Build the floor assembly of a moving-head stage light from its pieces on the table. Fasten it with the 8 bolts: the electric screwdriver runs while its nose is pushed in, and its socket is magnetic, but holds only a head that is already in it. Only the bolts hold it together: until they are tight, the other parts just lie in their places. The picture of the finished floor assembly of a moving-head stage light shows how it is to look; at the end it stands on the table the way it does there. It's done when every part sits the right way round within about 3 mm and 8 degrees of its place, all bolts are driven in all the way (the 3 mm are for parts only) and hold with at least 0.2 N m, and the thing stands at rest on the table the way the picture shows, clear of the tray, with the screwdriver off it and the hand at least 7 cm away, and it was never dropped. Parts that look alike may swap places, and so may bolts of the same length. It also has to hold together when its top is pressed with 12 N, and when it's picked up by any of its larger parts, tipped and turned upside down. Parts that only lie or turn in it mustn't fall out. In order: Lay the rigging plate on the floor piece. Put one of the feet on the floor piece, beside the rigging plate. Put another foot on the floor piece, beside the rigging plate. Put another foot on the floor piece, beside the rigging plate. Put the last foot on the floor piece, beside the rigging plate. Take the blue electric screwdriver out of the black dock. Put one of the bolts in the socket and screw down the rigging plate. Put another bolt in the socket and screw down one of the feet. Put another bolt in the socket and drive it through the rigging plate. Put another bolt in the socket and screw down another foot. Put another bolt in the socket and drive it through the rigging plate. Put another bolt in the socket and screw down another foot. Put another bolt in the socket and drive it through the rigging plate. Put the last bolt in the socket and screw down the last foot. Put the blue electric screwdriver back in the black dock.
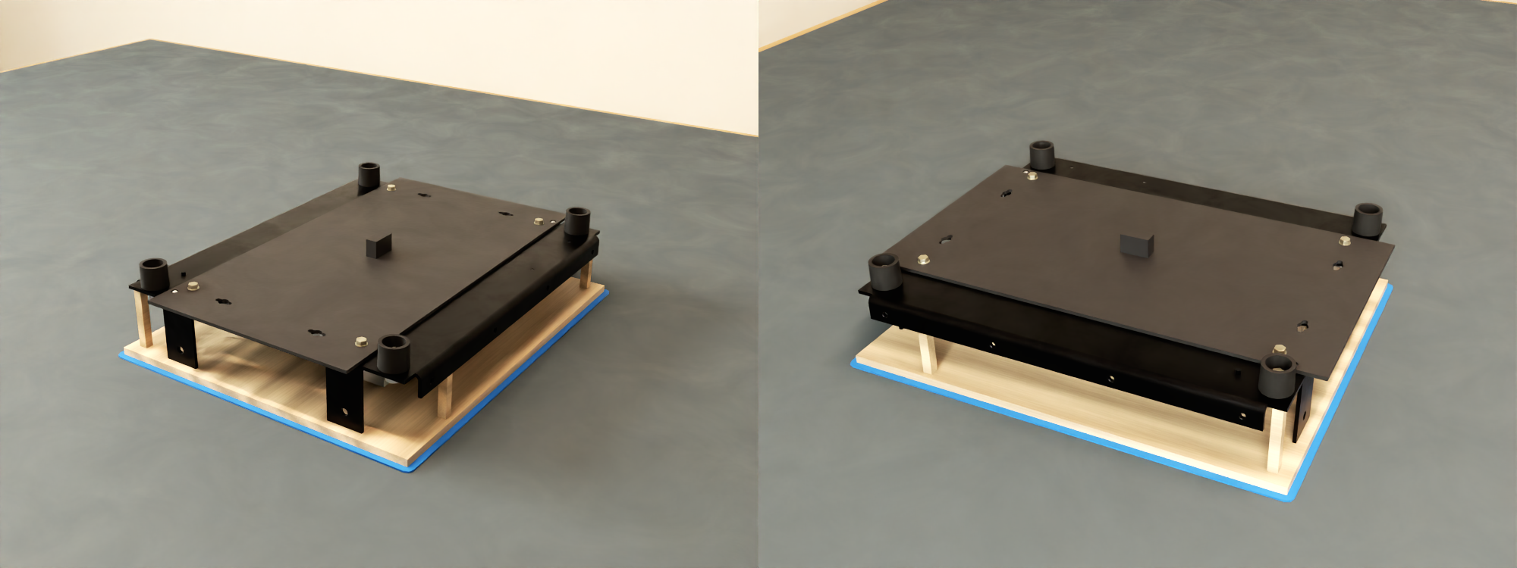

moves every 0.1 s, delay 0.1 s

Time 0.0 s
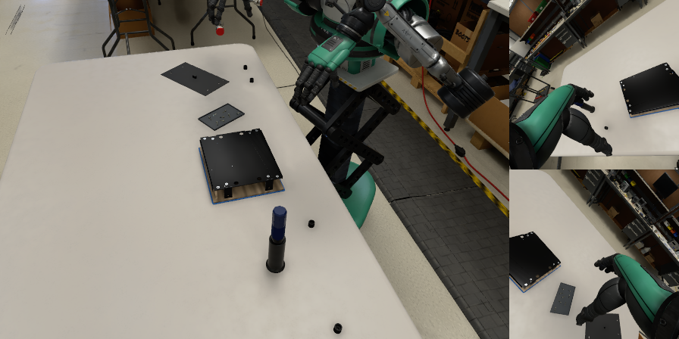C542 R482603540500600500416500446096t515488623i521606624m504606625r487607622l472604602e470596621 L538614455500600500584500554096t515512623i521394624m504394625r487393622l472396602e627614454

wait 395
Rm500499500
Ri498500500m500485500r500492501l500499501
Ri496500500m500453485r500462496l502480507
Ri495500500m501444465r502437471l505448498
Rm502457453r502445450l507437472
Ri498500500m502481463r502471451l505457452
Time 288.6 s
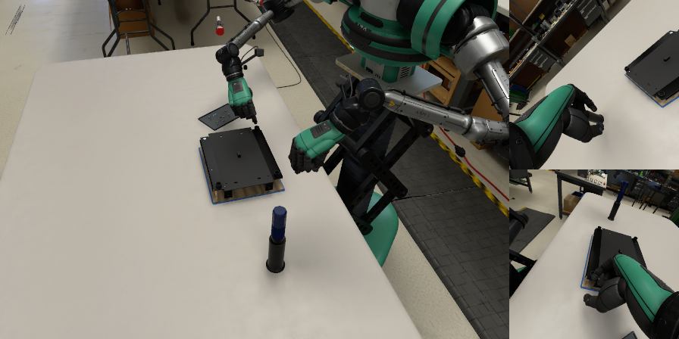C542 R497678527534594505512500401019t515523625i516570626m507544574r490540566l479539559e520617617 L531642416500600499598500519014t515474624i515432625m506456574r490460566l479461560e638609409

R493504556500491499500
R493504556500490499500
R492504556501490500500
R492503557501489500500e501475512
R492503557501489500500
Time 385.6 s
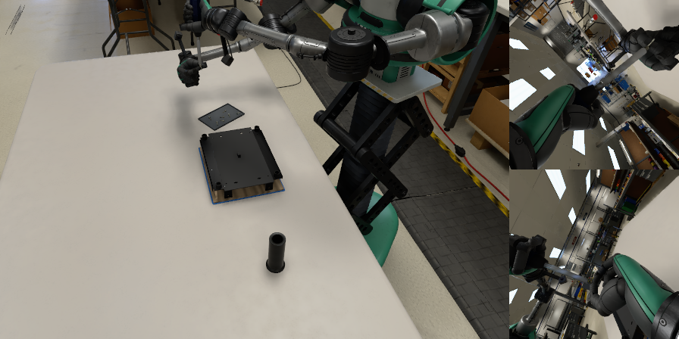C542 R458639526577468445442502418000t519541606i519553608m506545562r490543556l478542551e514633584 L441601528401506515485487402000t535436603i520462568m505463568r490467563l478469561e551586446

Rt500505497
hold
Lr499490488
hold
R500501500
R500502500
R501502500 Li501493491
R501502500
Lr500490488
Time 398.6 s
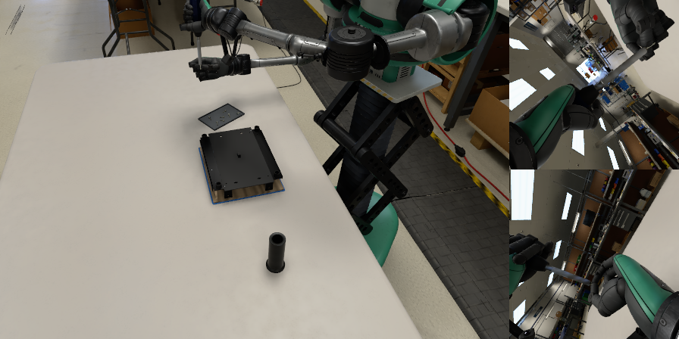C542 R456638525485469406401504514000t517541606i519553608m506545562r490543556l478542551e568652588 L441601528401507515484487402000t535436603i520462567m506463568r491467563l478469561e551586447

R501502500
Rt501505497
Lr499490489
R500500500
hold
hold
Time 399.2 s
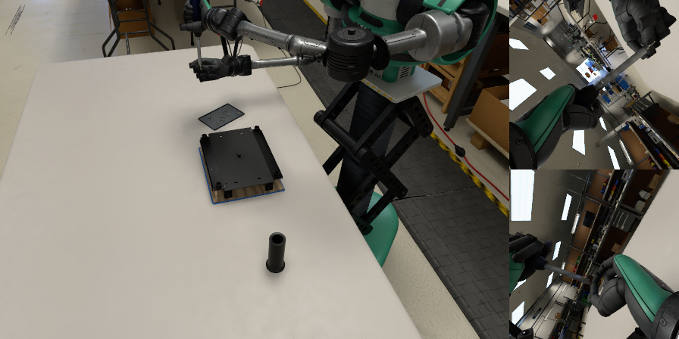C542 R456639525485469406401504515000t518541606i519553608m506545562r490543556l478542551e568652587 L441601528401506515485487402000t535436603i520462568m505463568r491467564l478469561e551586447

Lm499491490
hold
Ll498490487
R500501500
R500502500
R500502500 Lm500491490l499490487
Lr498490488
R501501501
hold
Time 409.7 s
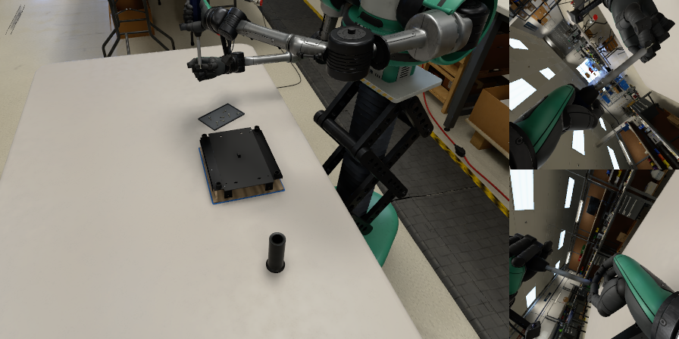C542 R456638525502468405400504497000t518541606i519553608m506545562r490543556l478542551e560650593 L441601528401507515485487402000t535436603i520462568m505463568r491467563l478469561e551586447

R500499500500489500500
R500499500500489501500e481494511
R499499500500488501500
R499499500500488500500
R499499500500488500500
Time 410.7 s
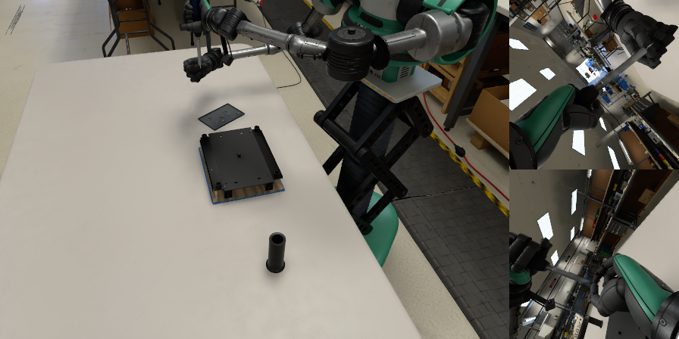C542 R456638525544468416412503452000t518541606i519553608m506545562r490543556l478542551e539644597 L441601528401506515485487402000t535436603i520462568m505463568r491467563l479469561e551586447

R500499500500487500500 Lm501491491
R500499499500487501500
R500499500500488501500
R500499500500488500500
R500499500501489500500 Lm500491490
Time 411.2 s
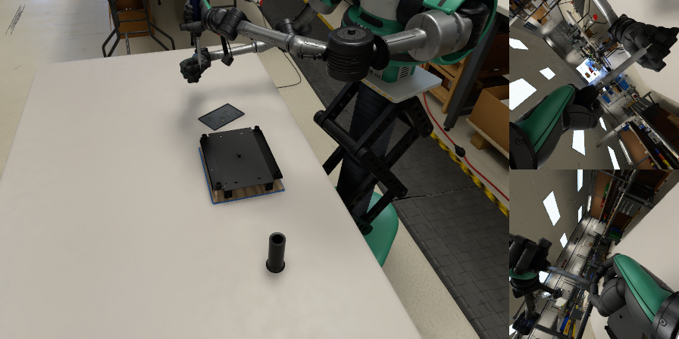C542 R457637526560468427423503436000t518541606i519553608m506545562r490543556l478542551e527640594 L441602528401507515485487402000t535436603i520462568m506463568r491467563l478469561e551586447

R499499499500490500500 Lr498490488
R499499499500490501500 Li500493491
R500500499500490501500
R500500500500491500500 Lm499491490
R500500499500491500500t501505497 Ll499490487
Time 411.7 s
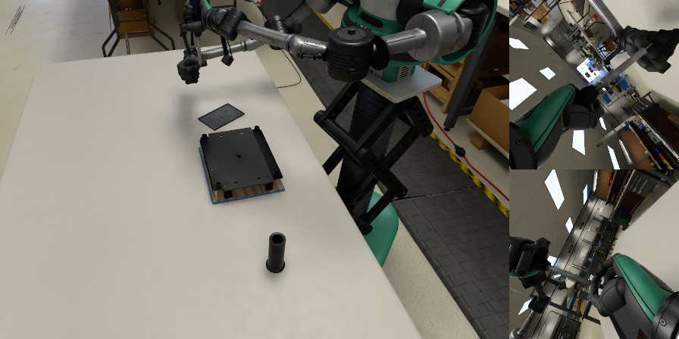C542 R457637526572468439436502423000t518541606i519553608m506545562r490543556l478542551e518635588 L441602528401506515485487402000t535436603i520462568m506463568r490467563l478469561e551586447

R500500499500492500500
R500500500500495501500 Li501493491r499490488
R501502500
R501502501
R501502501 Lm500491490
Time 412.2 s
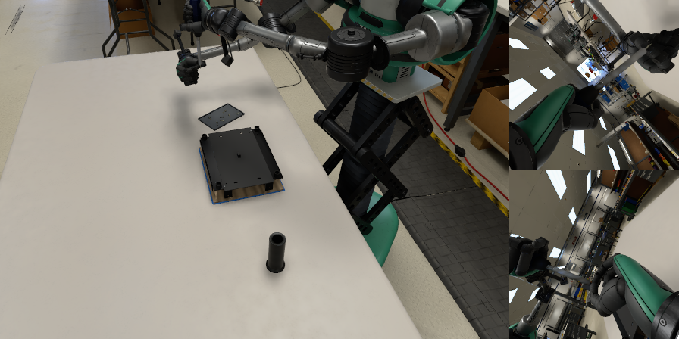C542 R457638526577468445442502419000t518541606i519553608m506545562r490543556l478542551e514632585 L441602528401506515485487402000t535436603i520462568m505463568r490467563l478469561e551587446

hold
hold
R500500500 Lr500490488
hold
hold
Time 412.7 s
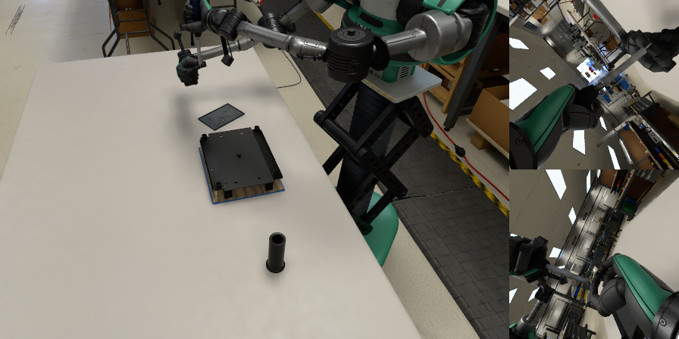C542 R457638526577469444442502419000t518541606i519553608m506545562r490543556l478542551e514632585 L441602528401506515485487402000t535436603i520462568m505463568r491467563l478469561e551587446

hold
hold
hold
Lr499490488
hold
hold
Li501493491
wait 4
Lm501491489
hold
Lr498490488
hold
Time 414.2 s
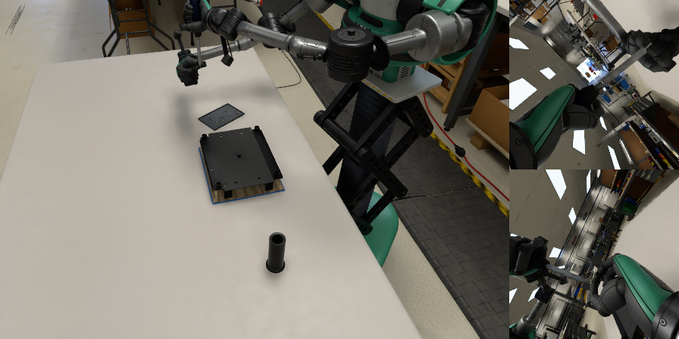C542 R457638526577469444442502419000t518541606i519553608m506545562r490543556l478542551e514632585 L441601528401506515485487402000t535436603i520462568m506463568r491467563l478469561e551587446

Lm500491490
hold
hold
Lr499490488
Lm499491490
hold
hold
Rt500505497
hold
hold
Lm500491490
hold
hold
hold
Lr500490488
hold
hold
hold
Rt499505497 Lr499490488
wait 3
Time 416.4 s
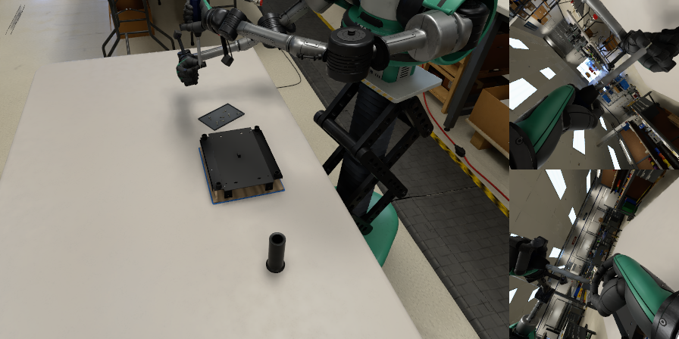C542 R457638526577469444442502419000t518541606i519553608m506545562r490543556l478542551e514632585 L441602528401506515485487402000t535436603i520462568m505463568r491467563l478469561e551587446

hold
Ll498490487
hold
hold
Ll499490487
hold
hold
hold
Lr498490488l499490487
hold
hold
hold
Lr499490488
hold
Lm501491490l500490487
hold
hold
Lm500491490
Lr499490488
hold
Ll499490487
hold
hold
Lm499491490
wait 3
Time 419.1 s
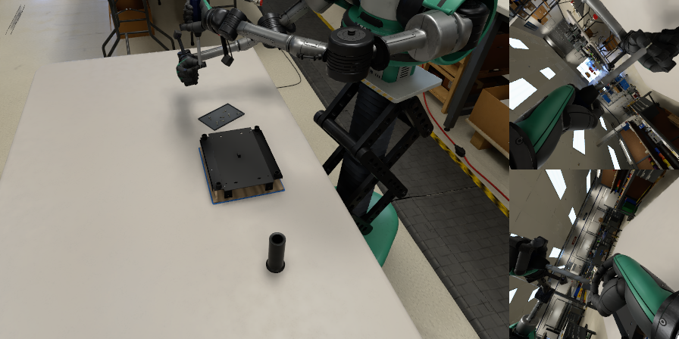C542 R457638526577469444442502419000t518541606i519553608m506545562r490543556l478542551e514632585 L441602528401506515485487402000t535436603i520462568m505463568r491467563l478469561e551587446

hold
hold
hold
hold
hold
hold
hold
hold
Lm500491490
hold
Lr500490488l499490487
hold
hold
Lr499490488
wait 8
Lm501491491
hold
Rt501505498
hold
Lm500491490r498490488
Rt500505497
hold
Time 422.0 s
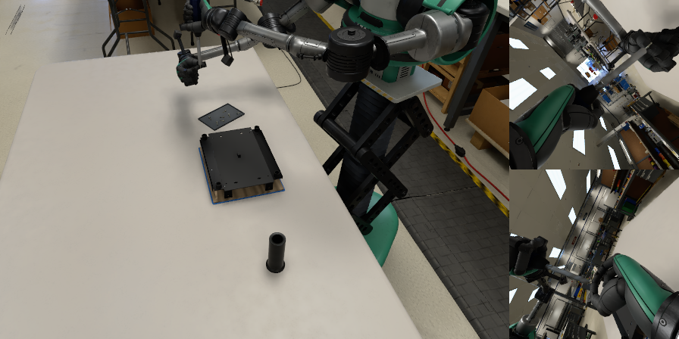C542 R457639526577469444442502419000t518541607i519553608m506545562r490543556l478542551e514632585 L441601528401506515485487402000t535436603i520462568m506463568r490467563l478469561e551586446

Li500493491m499491490
Lr499490488
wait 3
Li501493491
hold
Lm500491490
hold
Rt500502498i501497498
Rt501500500i500499500
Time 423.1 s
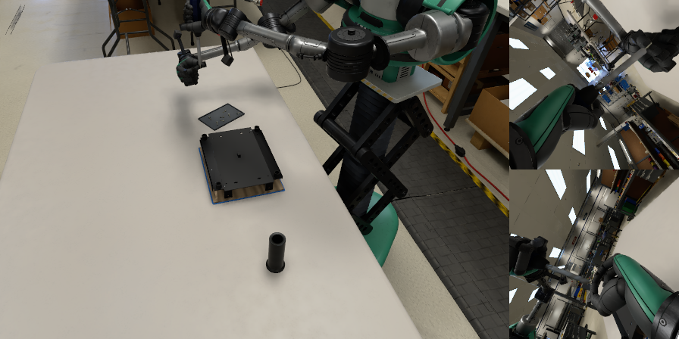C542 R457638526577469444442502419000t518541607i519553608m506545562r490543556l478542551e514632585 L441601528401506515485487402000t535436603i520462568m505463568r490467563l478469561e551586447

Rt500499500i500501500
Rt500498500i500502500 Lr500490488
Rt500497500i500503500
Rt500496500i500503500
Rt500496500i499505500m500499504r500500503l501498502
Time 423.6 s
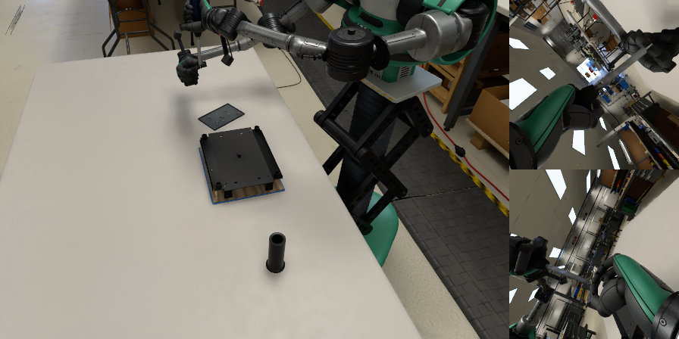C542 R457639526577469444442502419000t518538607i519556608m506545562r490543556l478542551e514632585 L441601528401506515485487402000t535436603i520462568m505463568r491467563l478469561e551586446

Rm500498507r500499504l501497503 Li501493491r499490488
Rm500499508r500498507l500498505
Rm500499507
R501503499m500500505r500500504l500500502 L502499498
R502508498501500502500m500500502r500500502l500500502 L505499494500501499500
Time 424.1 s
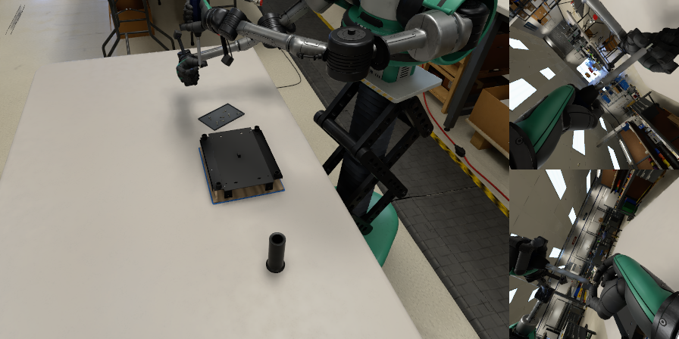C542 R457639526577469444442502419002t518535607i518560608m507543571r490541563l478539556e513632584 L441601528401506515485487402000t535436603i520462568m505463568r491467563l478469561e551586446

R505514495501499507500m500501502r500500502 L511502486500503499500
R509519490502499514500 L517509478500505500500
R512523488504498520500r500500502l501500502 L523516469500506500500
R514526489505498525500l501500502 L527520464500508500500
R513525494506497528500t499501499i500498499 L530522462500510500500
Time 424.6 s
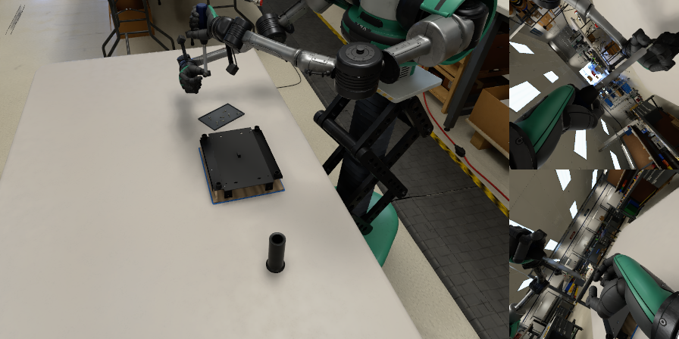C542 R462650522583493445445490417002t518535607i518560608m507544574r490541566l479539559e512631581 L451607516403507523476487404000t535436603i520462568m505463568r491467563l478469561e560598434

R510524499507496529500t500503498i501496498m500500498r500500498l500500499 L532524463501510500500
R507523504508494528500t500505497i501494497m500500497r500500497l500500497 L532524462501509500500m501491489
R506522506509492528500t500500501i500500501m500500501r500499500l500500501 L530524461500506500500
R505521507509491528500l500500502 L530523459500502500500
R505521508509489527500m500500502l500500502e498494512 L532523457500498500500r498490488
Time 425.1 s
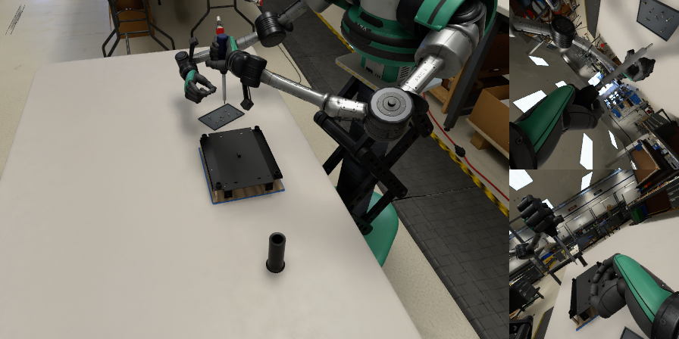C542 R465665524580542458464478409000t518537606i519557608m507544574r490540565l479539559e511630584 L467620496406506534465487407000t535436603i520462568m506463567r491467563l478469561e578614422

R505521509509487525500i500501500 L533523456500493500500m500491490
R504521509508485524500t500499500 L531523456500490500500
R504520510507483524500 L530523457501487500500
R504520511506482523500 L528522457501486500500
R503521514505480522500 L528522458500485499500m499491490
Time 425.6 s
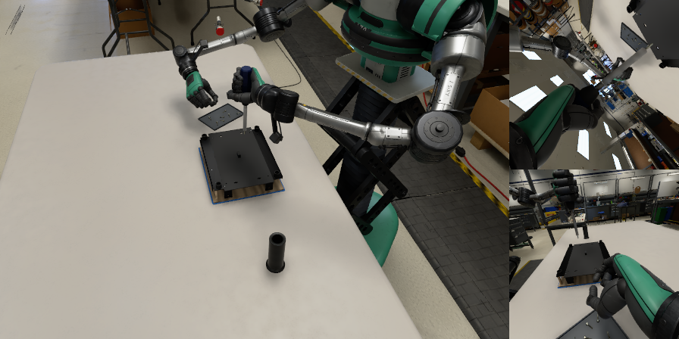C542 R467677530562577486500482402001t518535607i519558608m507544574r490540566l479539559e510627588 L483632473402505517483488402000t535436603i520462568m506463567r490467563l478469560e604619413

R501521516504479521500 L528523459500486499500
R498519519503479521500 L527524462500487500500
R496516523502479520500 L523523466500489500500
R495516525500480518500 L517519474500492500500r499490489
R495517524499482516500 L509516485500495500500
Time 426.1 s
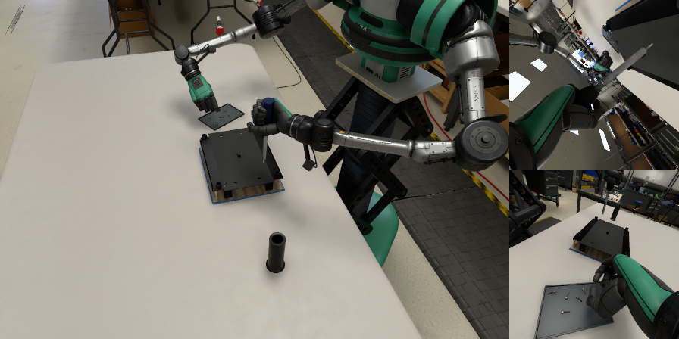C542 R464688542531595507541493409001t518535607i519558608m507544574r490540566l479539559e510626591 L495643454400505496503488401000t535436603i520462568m505463567r490467563l478469560e624622414

R496518519499486512500 L504511493
R498516511500492506500 L501505498
R499511504500497502500
R500505501
R500501500
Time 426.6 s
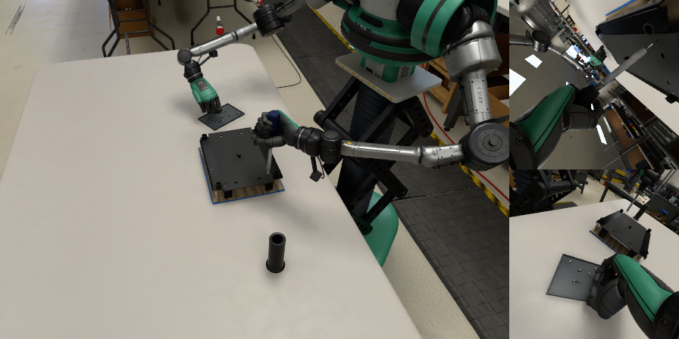C542 R463695547519598509553497415001t518535607i519558608m507544574r490540566l479539559e510626592 L496646452400505494506488401000t535436603i520462568m505463567r491467563l478469560e626624415

hold
hold
hold
Lm500491491
Lr500489489
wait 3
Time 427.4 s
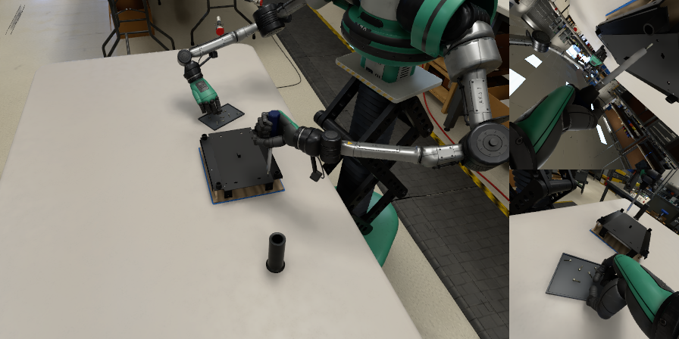C542 R463695547519598509553497415001t518535607i519558608m507544574r490540566l479539559e510626591 L496646452400505494506488401000t535436603i520462568m505463568r491467563l478469560e626624415

Lr499490489
hold
hold
hold
Lr498490489
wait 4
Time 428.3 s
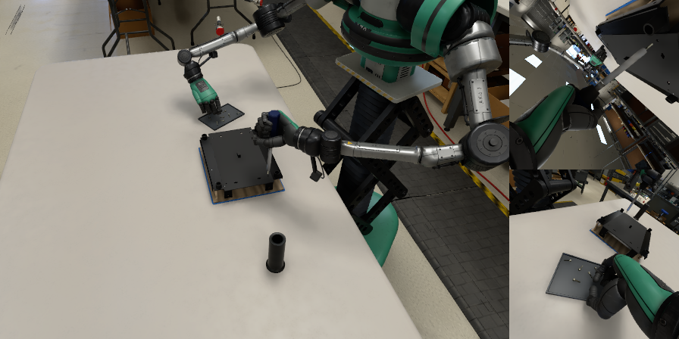C542 R463695547519598509553497415001t518535607i519558608m507544574r490540566l479539559e510626591 L496646452400505494506488401000t535436603i520462568m505463568r490467563l478469560e626624415

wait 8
Lr499489489
hold
Ll500490487
hold
hold
hold
hold
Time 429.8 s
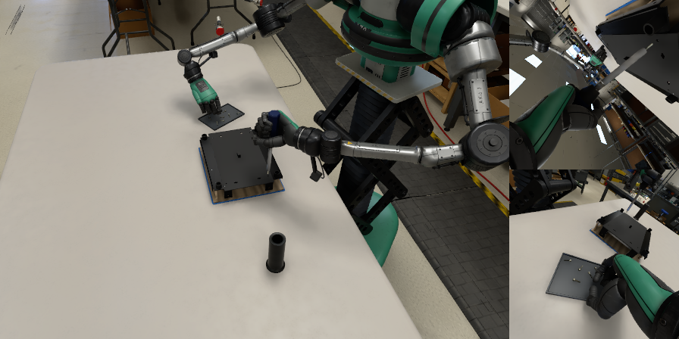C542 R463695547519598509553497415001t518535607i519558608m507544574r490540566l479539559e510626591 L496646452400505494506488401000t535436603i520462568m506463568r491467563l478469560e626624415

hold
hold
Lm501491490
hold
hold
hold
Lm500491490
hold
Lm499491490
hold
Ll499490487
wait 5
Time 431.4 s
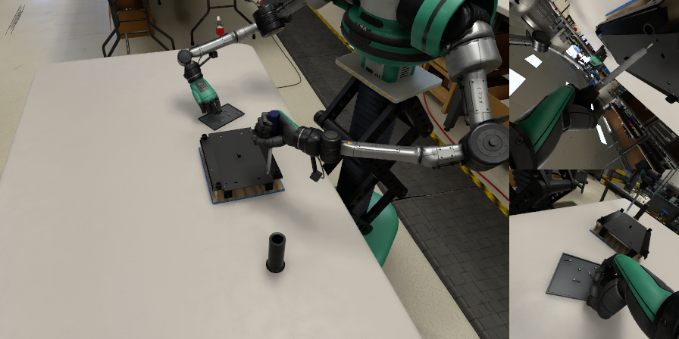C542 R463695547519598509553497415001t518535607i519558608m507544574r490540566l479539559e510626591 L496646452400505494506488401000t535436603i520462568m505463568r491467563l478469560e626624415

hold
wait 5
L502500498
hold
L502502498
L501502499
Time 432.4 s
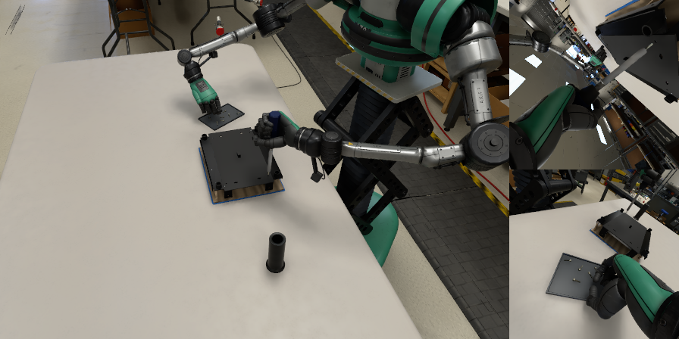C542 R463695547519598509553497415001t518535607i519558608m507544574r490540566l479539559e510626591 L497647451400505494506488401000t535436603i520462568m505463568r491467563l478469560e627624415

L500502499
L499501500m500491491
L499501501
L498501502
L497501501
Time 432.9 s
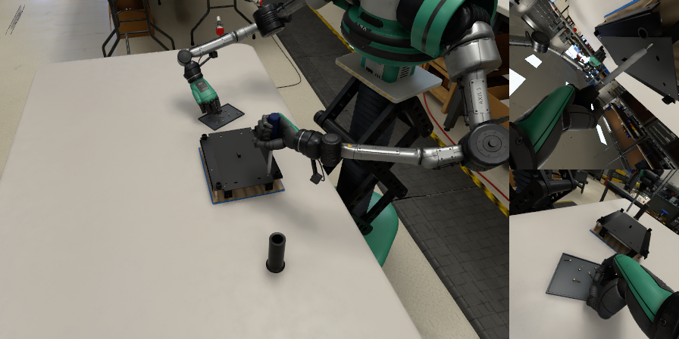C542 R463695547519598509553497415001t518535607i519558608m507544574r490540566l479539559e510626591 L496648451400505494505488401000t535436603i520462568m505463568r491467563l478469560e626625416

L498501501
L499501501
L500501500
L500501498
L501501497
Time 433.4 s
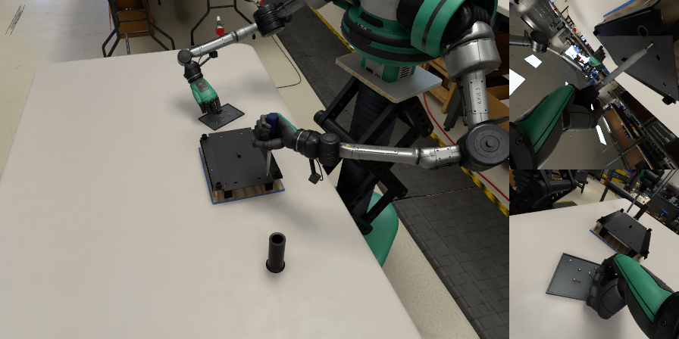C542 R463695547519598509553497415001t518535607i519558608m507544574r490540566l479539559e510626591 L495648451400506494505488401000t535436603i520462568m505463568r491467563l478469560e625625416

L503501498
L503501500m500491490
L501501503
hold
L498501502
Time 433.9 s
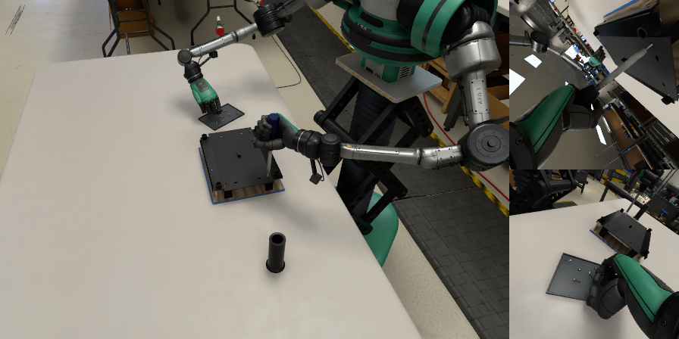C542 R463695547519598509553497415001t518535607i519558608m507544574r490540566l479539559e510626591 L496648452400505494506488401000t535436603i520462568m505463568r491467563l478469560e626625416

L498501500
L500501500
hold
hold
hold
hold
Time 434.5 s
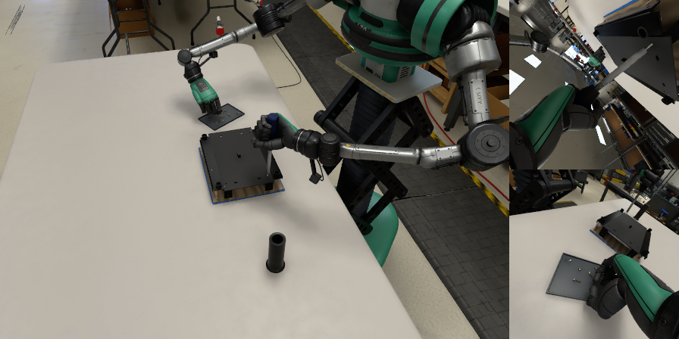C542 R463695547519598509553497415001t518535607i519558608m507544574r490540566l479539559e510626591 L496648451400506494505488401000t535436603i520462568m506463568r491467563l478469560e625624415

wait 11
L501499500
L501498499
L501497499
hold
hold
L500500501
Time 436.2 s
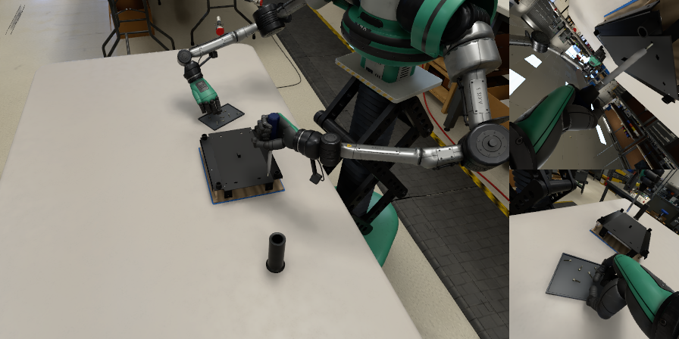C542 R463695547519598509553497415001t518535607i519558608m507544574r490540566l479539559e510626591 L496648451400505494505488401000t535436603i520462568m506463568r491467563l478469560e626624415

hold
L499501500
L499501500
L499501500
L499501501
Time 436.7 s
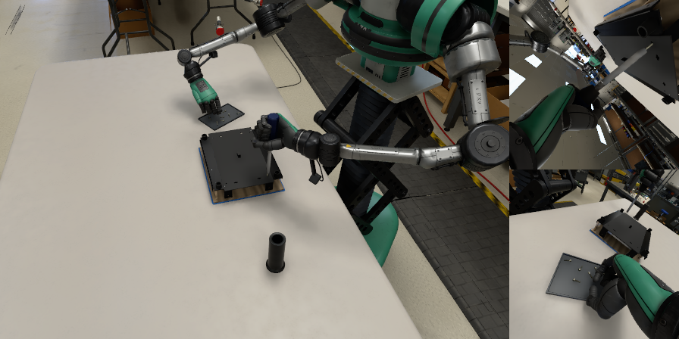C542 R463695547519598509553497415001t518535607i519558608m507544574r490540566l479539559e510626591 L496648451400505494505488401000t535436603i520462568m506463568r491467563l478469560e625625416

L499501500
L499501498
L501501497
L503500498
L503500501
